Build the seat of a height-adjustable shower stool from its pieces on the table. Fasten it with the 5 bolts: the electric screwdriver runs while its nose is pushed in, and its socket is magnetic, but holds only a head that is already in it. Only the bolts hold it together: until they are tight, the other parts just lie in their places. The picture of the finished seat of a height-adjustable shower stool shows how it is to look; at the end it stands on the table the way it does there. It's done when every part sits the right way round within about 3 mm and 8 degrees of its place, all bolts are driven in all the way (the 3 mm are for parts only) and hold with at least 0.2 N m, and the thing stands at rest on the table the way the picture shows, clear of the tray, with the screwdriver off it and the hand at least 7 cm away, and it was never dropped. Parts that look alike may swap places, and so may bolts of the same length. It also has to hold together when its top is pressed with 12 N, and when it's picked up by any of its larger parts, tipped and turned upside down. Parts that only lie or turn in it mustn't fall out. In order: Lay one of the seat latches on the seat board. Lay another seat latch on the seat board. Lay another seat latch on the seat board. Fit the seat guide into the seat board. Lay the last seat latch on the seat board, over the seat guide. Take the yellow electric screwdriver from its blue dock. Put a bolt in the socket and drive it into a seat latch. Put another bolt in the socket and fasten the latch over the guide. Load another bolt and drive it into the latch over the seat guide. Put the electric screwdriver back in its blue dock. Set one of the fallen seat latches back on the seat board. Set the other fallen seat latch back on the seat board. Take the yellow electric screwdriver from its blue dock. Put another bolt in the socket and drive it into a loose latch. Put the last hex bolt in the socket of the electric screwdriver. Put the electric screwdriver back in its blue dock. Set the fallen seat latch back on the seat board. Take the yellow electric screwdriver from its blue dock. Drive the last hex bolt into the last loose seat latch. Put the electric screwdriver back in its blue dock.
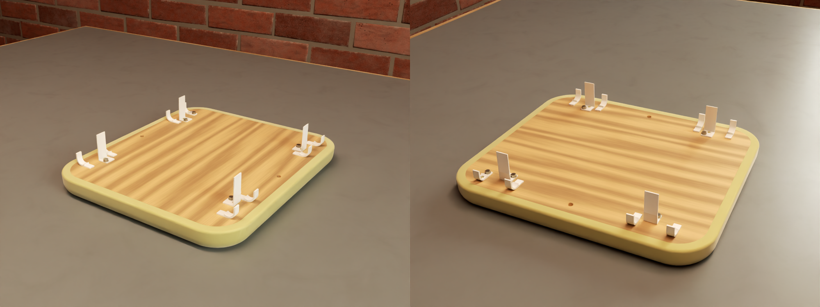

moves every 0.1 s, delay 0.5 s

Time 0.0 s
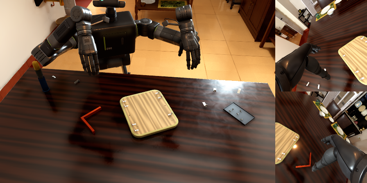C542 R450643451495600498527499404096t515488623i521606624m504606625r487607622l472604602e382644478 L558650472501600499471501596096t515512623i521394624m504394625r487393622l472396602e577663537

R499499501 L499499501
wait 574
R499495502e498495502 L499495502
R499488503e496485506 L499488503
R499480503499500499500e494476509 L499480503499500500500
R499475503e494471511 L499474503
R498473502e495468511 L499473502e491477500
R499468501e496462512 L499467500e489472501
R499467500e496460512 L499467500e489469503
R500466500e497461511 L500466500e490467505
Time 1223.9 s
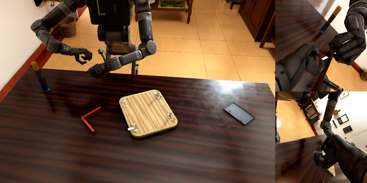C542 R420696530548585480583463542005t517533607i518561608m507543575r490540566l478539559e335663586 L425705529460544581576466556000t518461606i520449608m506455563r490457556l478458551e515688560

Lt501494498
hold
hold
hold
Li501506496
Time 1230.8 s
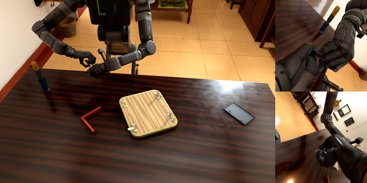C542 R424701529540589478589468531000t517536607i518557608m507543575r490540566l478539559e337665585 L425705529460544581576466555000t518461606i519449608m506455563r490457556l478458551e515688560

Rm500500497r500500497l501500497
Rt500505498i500496498m500500497r500500497
Rm500500497r500500497l501500498
Rm500500497r500500497l500500498
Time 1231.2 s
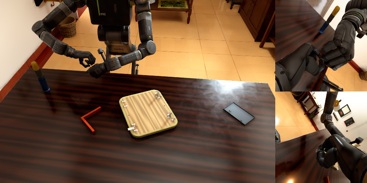C542 R424701529540589478589467531000t517534606i519552607m507543574r490540566l478539559e337665585 L425705529460544581576466555000t518461606i519449608m506455563r490457556l478458551e515688560

Rt501505498i501495498m500500497r500500497l500500498
Rm500500497l500500498
Rt501506498m500500497r500501497l500501498
Rm500500497l500501498
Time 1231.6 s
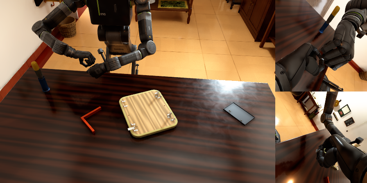C542 R424701529540589478589467531000t518538605i519551606m507544570r490540562l479539556e337665585 L425705529460544581576466555000t518461606i519449608m506455563r490457556l478458551e515688560

Lt501497498i501503498
Ri501495497m500501498r499501499l500501499 Lt500499500i500501500
Lt500501500i500499500
Rr500502499l500501499 Lt500502500i499498500
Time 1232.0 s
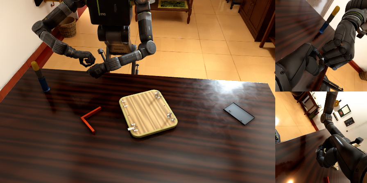C542 R424701529540589478589467531000t517538606i520551607m507544567r490540559l479539554e337665585 L425705529461544581576466555000t518461606i519449608m506455563r490457556l478458551e515688560

Lt500503500
Lt500503500i499498500
Lt500508500i499491499m500500502r500501502l500501501
Lt500510500i499487499m500501507r500502506l501502505
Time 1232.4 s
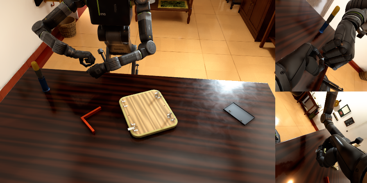C542 R424701529540589478589467531000t518539606i520551607m507544563r490541557l478541552e337665585 L425705529460544581576466555000t517461606i519449608m506455563r490457556l478458551e515688560

Lt500507500m500500506r500501504l500501504
Lt500502500m500500506r500503504l500501503
Lm500500505r500502504l500500502
Lm500501504
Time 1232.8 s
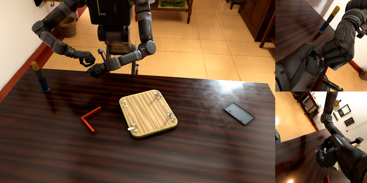C542 R424701529540589478589468531000t518539606i520551607m507545563r490543556l478542551e337665585 L425705529460544581576466555000t517464606i519446609m506455563r490457556l478458551e515688560

Ll500500502
Lm500500501r500499502
Ll500500502
hold
